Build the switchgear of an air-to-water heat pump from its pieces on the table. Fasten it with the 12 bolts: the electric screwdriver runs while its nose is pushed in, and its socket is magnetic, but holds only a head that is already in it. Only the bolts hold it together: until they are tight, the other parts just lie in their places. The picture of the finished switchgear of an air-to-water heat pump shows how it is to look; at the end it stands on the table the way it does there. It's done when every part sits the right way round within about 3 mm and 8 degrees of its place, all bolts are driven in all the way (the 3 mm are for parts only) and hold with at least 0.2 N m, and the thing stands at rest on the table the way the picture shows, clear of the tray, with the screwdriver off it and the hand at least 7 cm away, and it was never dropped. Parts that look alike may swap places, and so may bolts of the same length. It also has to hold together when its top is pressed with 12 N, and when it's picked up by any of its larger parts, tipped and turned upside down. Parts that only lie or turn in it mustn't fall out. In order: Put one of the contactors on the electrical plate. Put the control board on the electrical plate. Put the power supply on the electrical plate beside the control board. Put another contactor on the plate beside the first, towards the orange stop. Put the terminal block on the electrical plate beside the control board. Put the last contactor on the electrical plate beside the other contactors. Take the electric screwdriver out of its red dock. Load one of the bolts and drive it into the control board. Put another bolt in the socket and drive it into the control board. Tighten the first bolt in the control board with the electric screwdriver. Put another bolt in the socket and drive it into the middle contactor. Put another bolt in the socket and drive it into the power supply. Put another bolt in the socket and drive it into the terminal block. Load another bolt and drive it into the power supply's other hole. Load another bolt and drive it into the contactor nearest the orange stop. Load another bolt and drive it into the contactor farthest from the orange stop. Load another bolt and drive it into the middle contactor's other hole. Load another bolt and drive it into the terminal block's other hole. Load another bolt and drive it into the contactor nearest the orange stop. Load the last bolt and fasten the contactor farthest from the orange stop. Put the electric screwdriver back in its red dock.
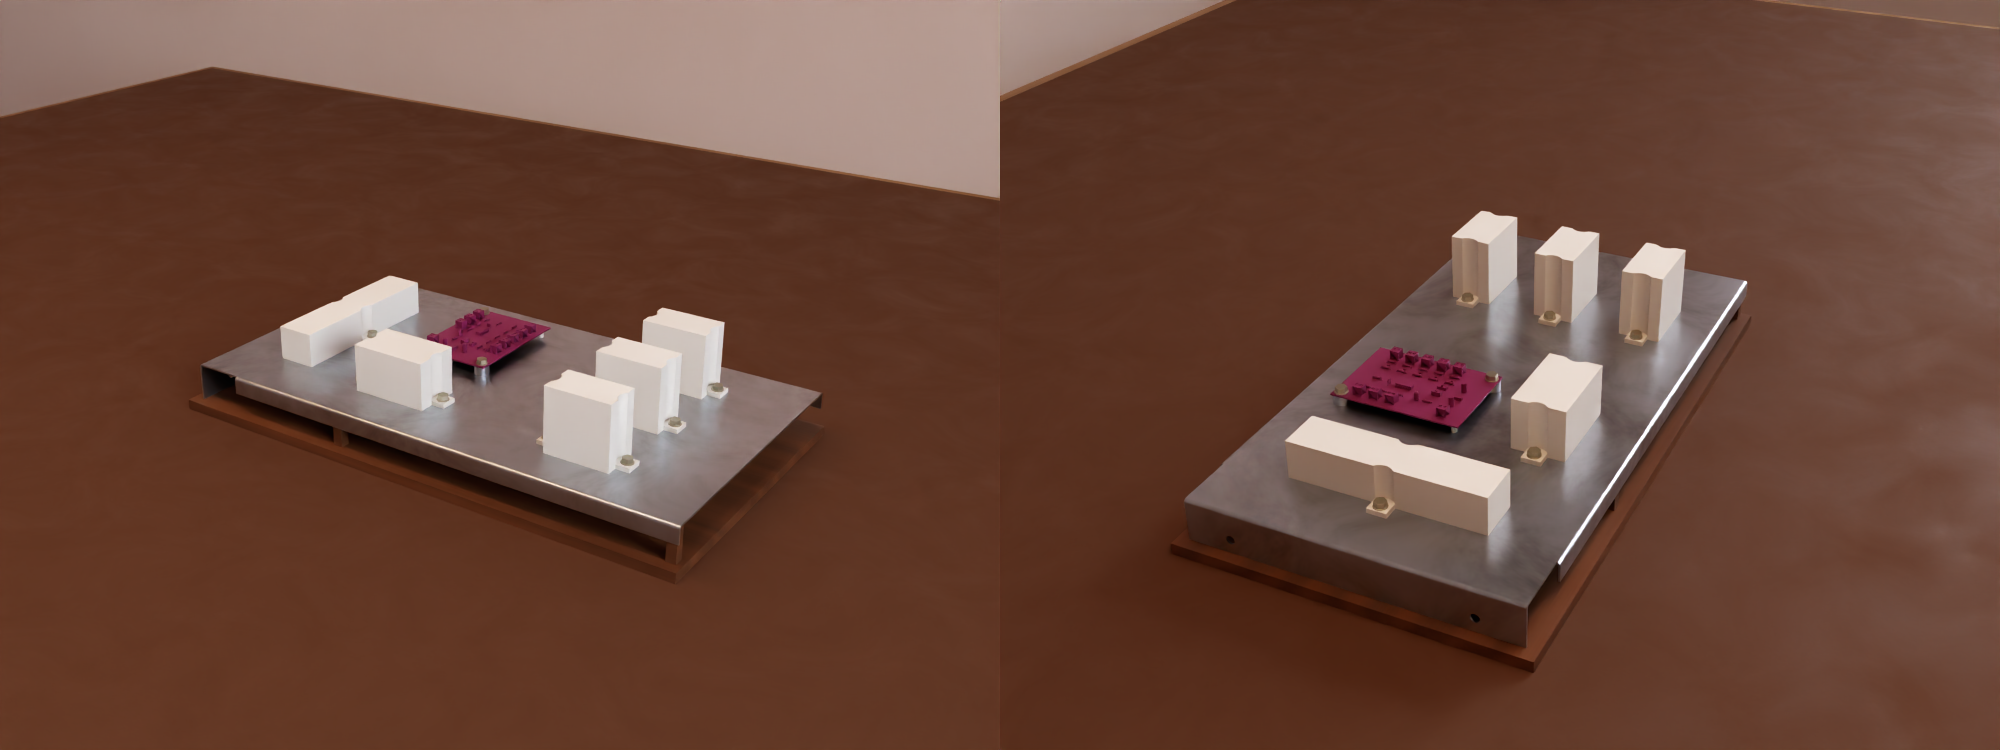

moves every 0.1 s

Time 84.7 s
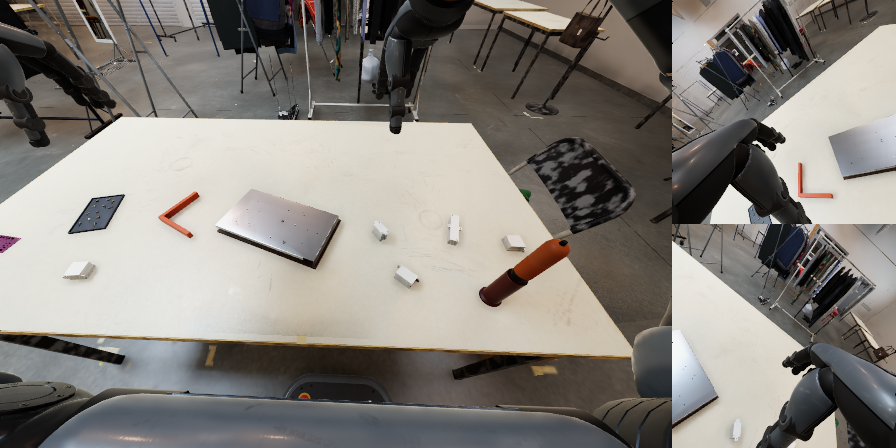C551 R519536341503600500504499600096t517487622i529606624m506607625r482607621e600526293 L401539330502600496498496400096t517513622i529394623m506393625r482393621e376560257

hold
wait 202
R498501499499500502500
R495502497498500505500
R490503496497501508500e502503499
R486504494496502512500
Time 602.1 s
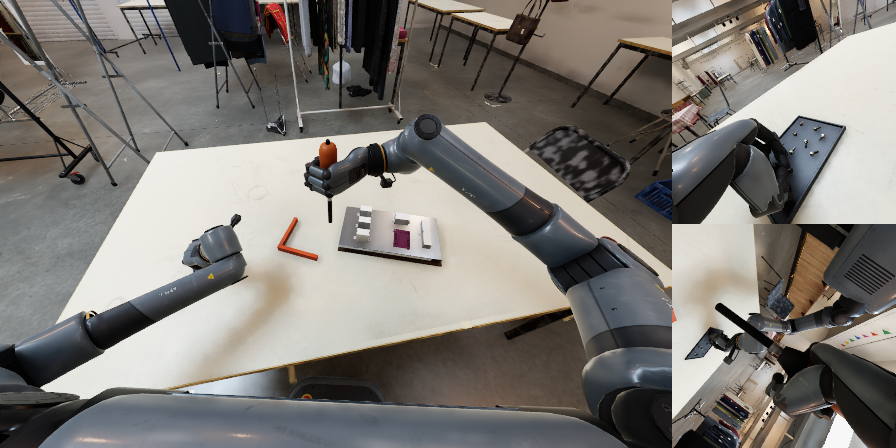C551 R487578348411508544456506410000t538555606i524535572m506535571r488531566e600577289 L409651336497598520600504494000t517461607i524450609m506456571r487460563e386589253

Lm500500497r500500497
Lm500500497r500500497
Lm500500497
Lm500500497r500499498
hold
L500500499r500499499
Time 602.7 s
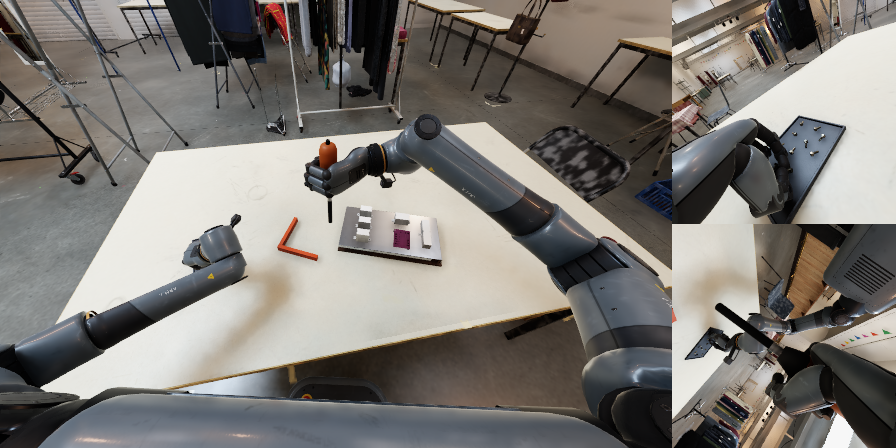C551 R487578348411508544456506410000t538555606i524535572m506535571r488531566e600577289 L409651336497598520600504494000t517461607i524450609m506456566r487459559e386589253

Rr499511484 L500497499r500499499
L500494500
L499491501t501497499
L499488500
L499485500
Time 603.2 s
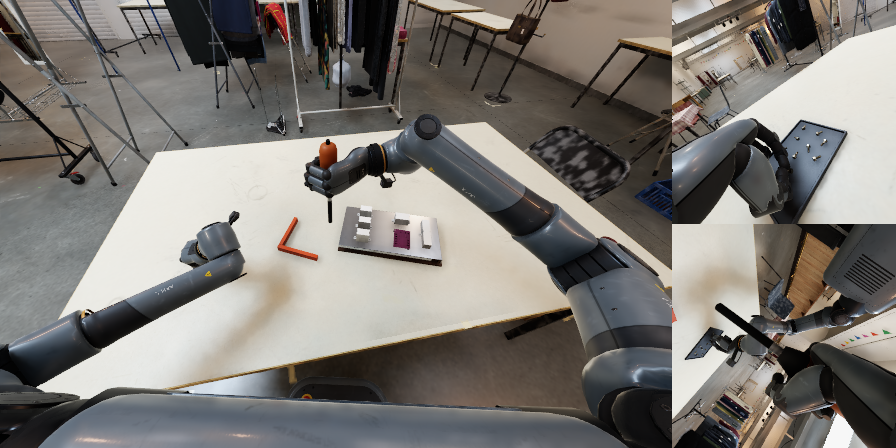C551 R487578348411508544456506410000t538555606i524535572m506535571r488531566e600577289 L409648336497598520600504494000t517461607i524450609m506456566r487458558e385588252

L500484500e495493502
L500487501
Rr499512485 L500491501
hold
hold
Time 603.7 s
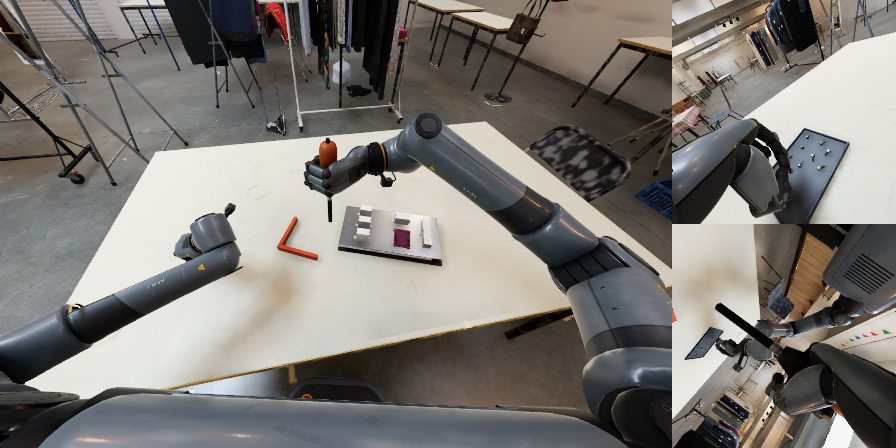C551 R487578348411508544456506410000t538555606i524535572m506535571r488531566e600577289 L409641336497598520600504494000t517461607i524450609m506456566r487458558e383585253

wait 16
Rr499512486
hold
hold
hold
hold
hold
hold
hold
hold
Li500502499
Rm500511487
hold
hold
Rm500511486
R504498499500501500500r499511485
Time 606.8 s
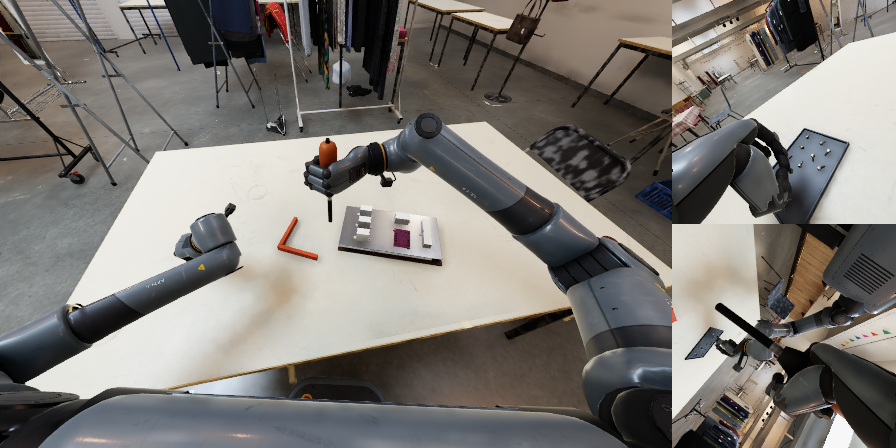C551 R487578348411508544456506410000t538555606i524535572m506535572r488531567e600577289 L409641336497598520600504494000t517461607i524450609m506456566r487458558e383585253

R509496498500503499500
R518492498500506499500
R527488498500509500500
R535486497499511500500e529486474
R541484497499513499500
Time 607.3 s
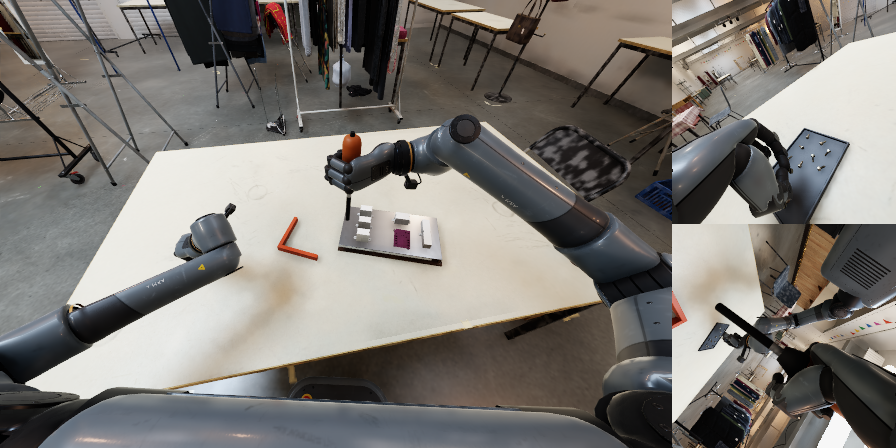C551 R501573347419508558443506418000t538555606i524535572m506535572r488531567e610574280 L409642336497598520600504494000t517461607i524450609m506456566r487458558e383586253

R545484497500514499500e532479463
R547485497500515500500e528487459 Lt502497498
R549486497500515500500
R549488497500515500500
R549491496500516499500e517487452
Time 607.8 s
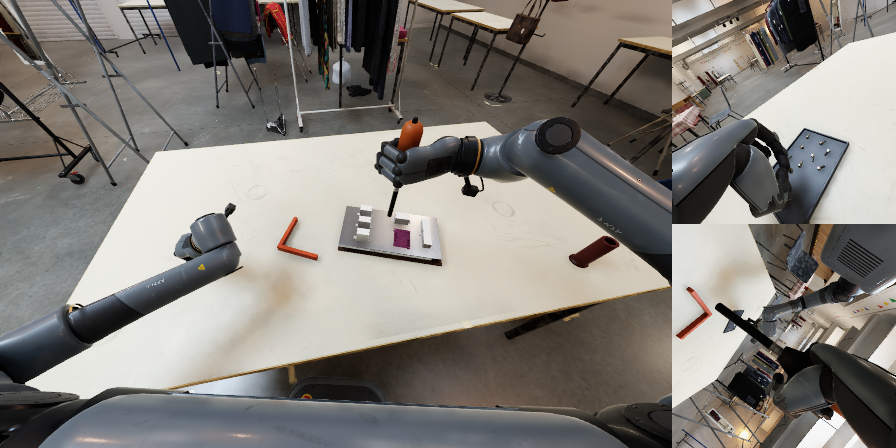C551 R528566345438508578422506438000t538555606i524535572m506535572r488531566e625565258 L409642336497598520600504494000t517461607i524450609m506456566r487458558e383585253

R549496494500516499500
R549500495500516500500
R549503498499516500500m500511485
R548505500499516500500e503494460
R546508500500516499500
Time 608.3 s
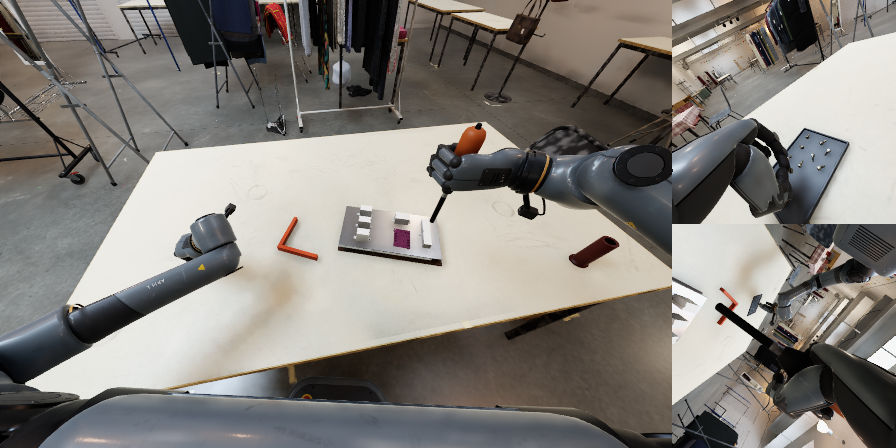C551 R554567343463509592408506462000t538556606i524535572m506535571r488531566e629561233 L409641336497598520600504494000t517461607i524450609m506456566r487458558e383585253

R546511500500516499500e498499464
R547514499500517500500
R547517499500516500500e495503468
R547519500500516500500
R543519500499514500500r499511484e495501478
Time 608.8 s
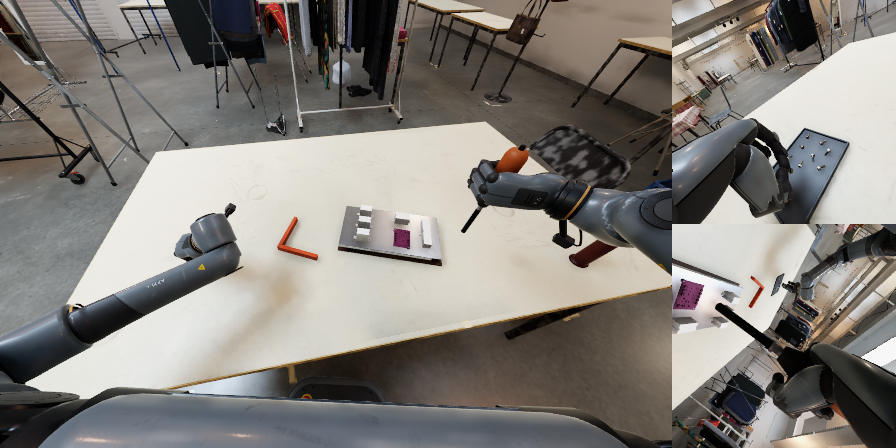C551 R578576343490508599401506490000t538556606i524535572m506535571r488531566e627564216 L409641336497598520600504494000t517461607i524450609m506456566r487458558e383585253

R537517499499512500500
R528513500499509499500
R519508500499506499500
R510504500499504500500r499512485
Rm500511486
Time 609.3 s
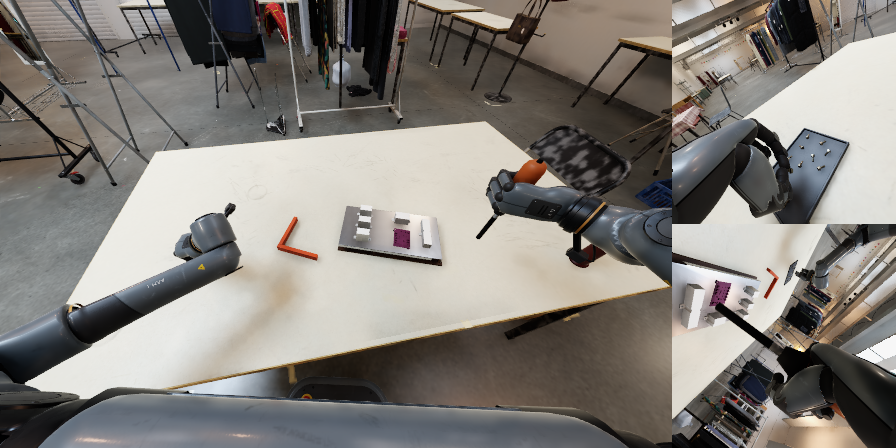C551 R589581343502508600400507502000t538556606i524535572m506534571r488531566e625565210 L409641336497598520600504494000t517461607i524450609m506456566r487458558e383585253

hold
hold
hold
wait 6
L500499499
Rr499512486 L500494499
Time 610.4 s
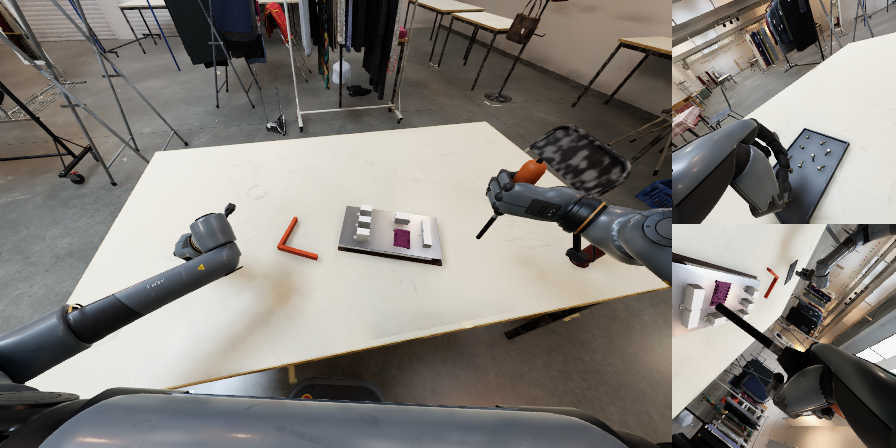C551 R589581342502508600400507502000t538556606i524535572m506535571r488531566e625565210 L409641336497598520600504494000t517461607i524450609m506456566r487458558e383585253

L500488499
L500480499
L501472500499502501500
L506467504495508504500e496485511
L510467508490514506500
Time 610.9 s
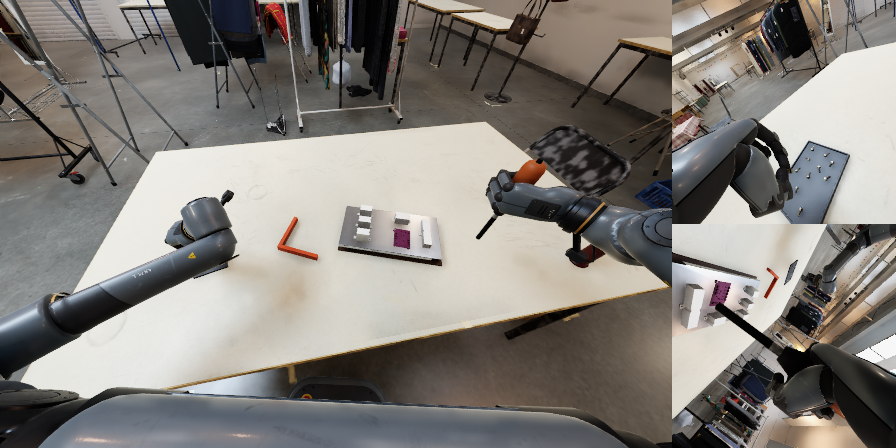C551 R589581343502508600400507502000t538556606i524535572m506535571r488531566e625565210 L410628337495599516599508486000t517461607i524450609m506456566r487458558e382581255

L513471509486519509500
L516477509485522510500
L516480510484523510500
L516480510484523510500
L516479510485523510500
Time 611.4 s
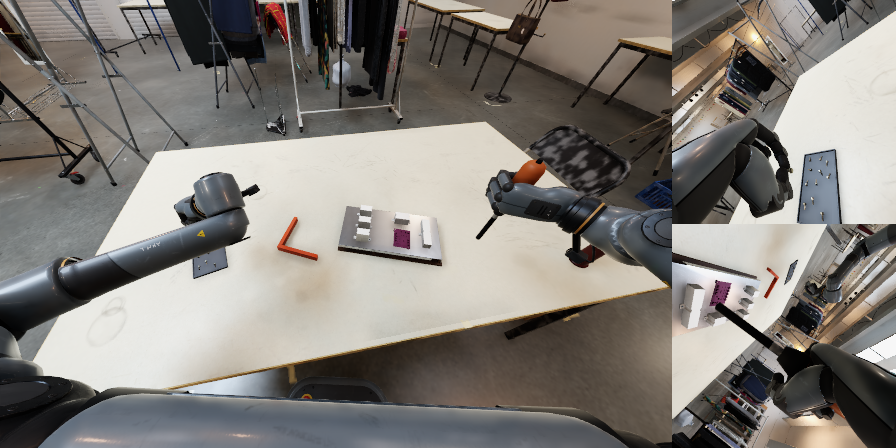C551 R589581343503508600400507502000t538556606i524535572m506535571r488531566e625565210 L417615340477597492582515444000t517461607i524450609m506456566r487458558e383574267

L516479510485523510500
L516480509484522510500
Ri501511484 L516482509484522510500
L516484508485522510500e506486518
L516486507485522511500
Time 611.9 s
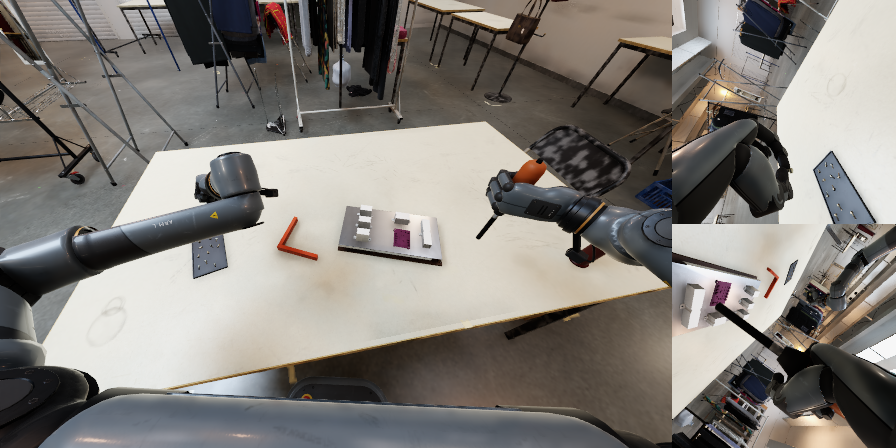C551 R589581343503508600400507502000t538556606i524535572m506535571r488531566e625565210 L424604344453586480549507413000t517461607i524450609m506456566r487458558e386568277

L516487506485522512500
L517489506485522513500
L518490505485521513500
L519491504485521513500
L518493504485521514500
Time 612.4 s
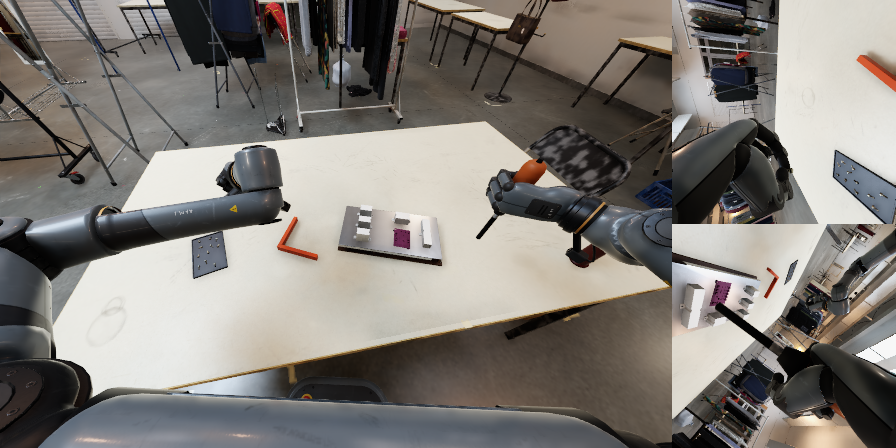C551 R589581342503508600400507502000t538556606i524535572m506535571r488531566e625565210 L431596347425564483511487401000t517461607i524450609m506456566r487458558e392563286

L517495503486521515500
L517496502486520516500
L517496502486520516500
L517497501487520516500e510490512
Re500497500 L517499500487520517500
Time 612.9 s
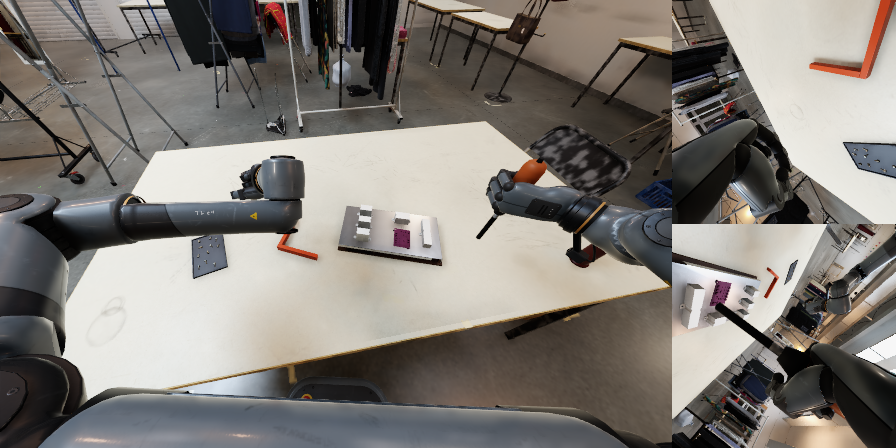C551 R589581342503508600400507502000t538556606i524535572m506535571r488531566e625565210 L439592350407536503483461410000t517461607i524450609m506456566r487458558e397559294

L516501500487520517500t501496498
L515502500488520517500
L515503500488519518500
L515504499488519519500
L514505499489519519500
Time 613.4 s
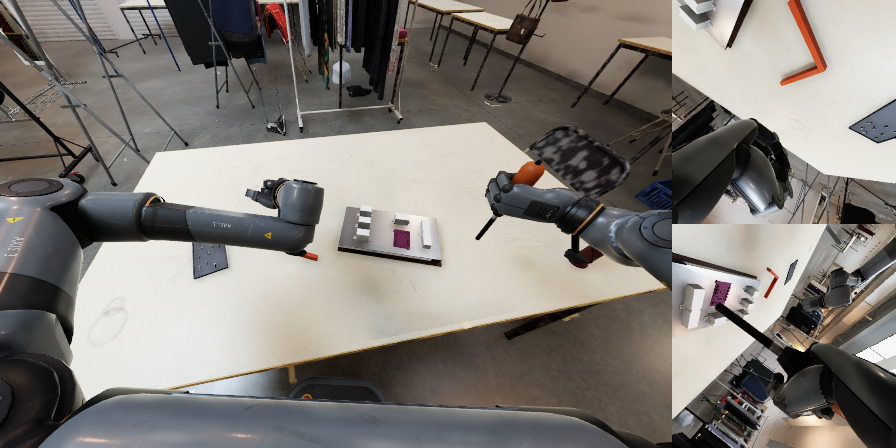C551 R589582342503508600400507502000t538556606i524535572m506535571r488531566e625565210 L448593352406506533471433431000t517461607i524450609m506456566r487458558e403557299

L514506499489518520500
L514507498489518521500
L514508498490518521500
L514509498490517521500
L513510497491517521500
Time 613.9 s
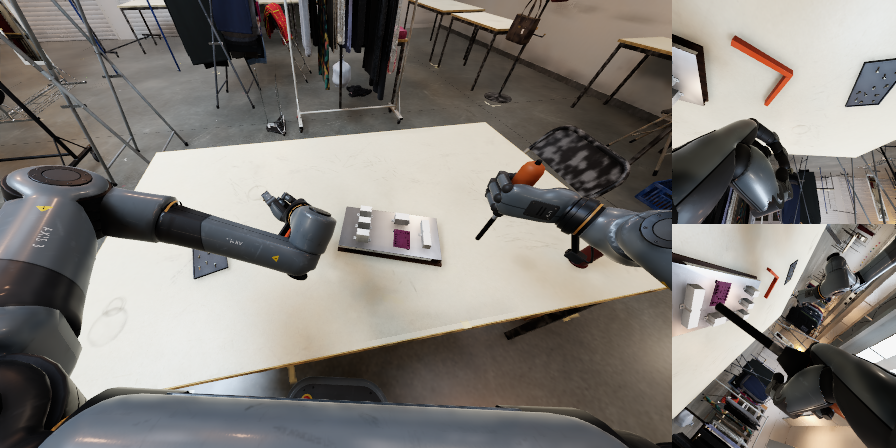C551 R589582342503508600400507502000t538556606i524535572m506535571r488531566e625565210 L458596353425481563484412454000t517461607i524450609m506456566r487458558e408555303

L513512496491517522500
L513514496492516523500
L513515496493516523500
L513516496493516523500e515495508
L513516496493516524500
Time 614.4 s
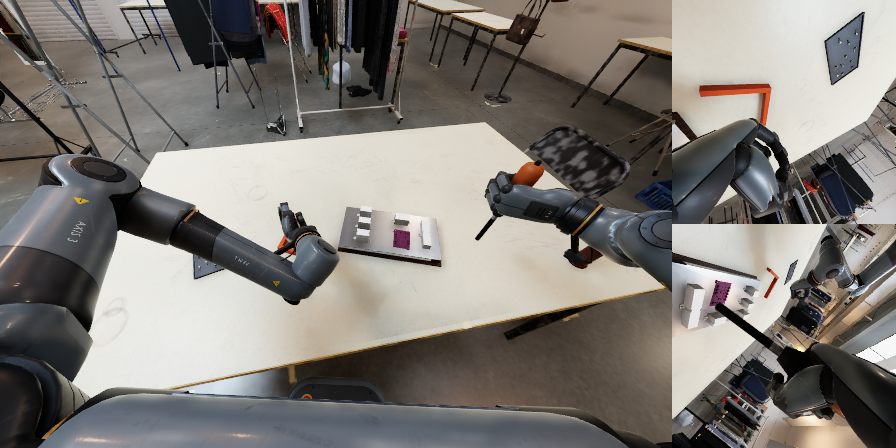C551 R589582343502508600400507502000t538556606i524535572m506535571r488531566e625566210 L468604352460466585512406468000t517461607i524450609m506456566r487458558e415555307

L513517496494516524500
L513519496494516524500
L513519496495516524500
L513519496495516524500
L512518496495515524500
